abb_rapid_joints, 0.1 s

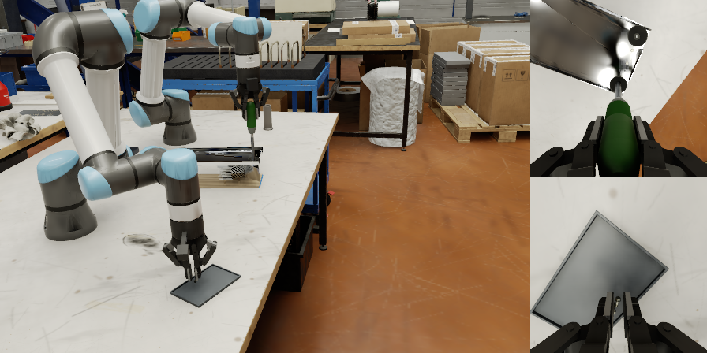R joints -39 18 118 136 89 -143, 538 -632 44, 1 0 -100, -97 -24 -1, 10. L joints 32 21 77 98 90 -28, 531 -37 267, 1 -1 -100, 87 50 0, 30. Camera 982 -1584 703, -24 89 -38, 97 24 -4
T_ROB_R: MoveAbsJ [-39.0,18.4,117.7,136.1,89.5,-142.9], vmax, fine, tool0;
T_ROB_R: g_MoveTo 10.0;
T_ROB_L: MoveAbsJ [32.3,21.0,76.9,98.3,89.9,-27.7], vmax, fine, tool0;
T_ROB_L: g_MoveTo 30.3;

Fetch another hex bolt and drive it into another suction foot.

T_ROB_L: MoveAbsJ [32.4,20.8,77.2,98.6,90.2,-27.7], vmax, fine, tool0;
T_ROB_L: g_MoveTo 0.0;
